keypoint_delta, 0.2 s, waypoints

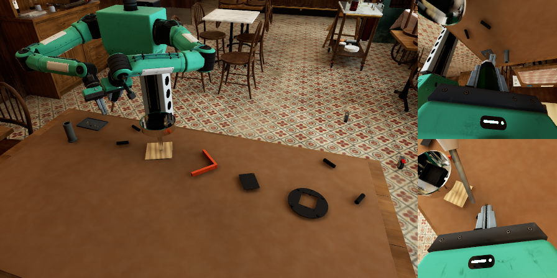R -486 650 1112, 38 78 -50, -79 0 -61, 2. L -396 529 1041, -38 79 48, -80 -2 -60, 33. Base. Camera 864, 0 59 81, 100 0 0

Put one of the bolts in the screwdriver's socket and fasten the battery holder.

R511499506496500498503500504 L499499500526499523476501480 B500500500
